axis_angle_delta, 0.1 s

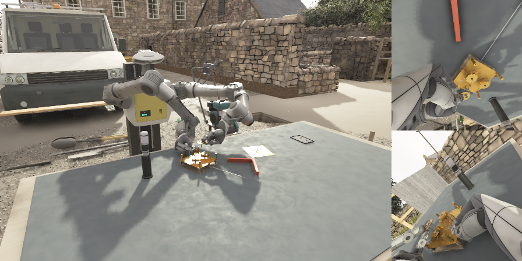R 632 44 44, 94 26 -24, 24 -97 -9, 0, tips 17 42 134, 18 54 135, 7 49 68, -11 47 60. L 664 94 99, -9 -98 -15, 11 -16 98, 0, tips 18 -44 134, 18 -57 135, 7 -49 68, -11 -47 60. Base. Camera 1633 -456 549, -84 43 -33, 46 89 -1

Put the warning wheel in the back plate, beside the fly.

right position: 0.0 0.0 0.0; thumb: 0.5 0.9 -0.3; index: 0.2 -1.0 -0.4; middle: 0.0 0.0 0.0; ring: 0.0 0.0 0.0
left position: -0.1 0.5 -1.1; rotation: -0.31 -0.85 -0.43 9.1; thumb: 0.1 -1.0 -0.3; index: 0.2 1.0 -0.4; middle: 0.0 0.1 0.1; ring: 0.0 0.1 0.0
base: 0.0 0.0 0.0
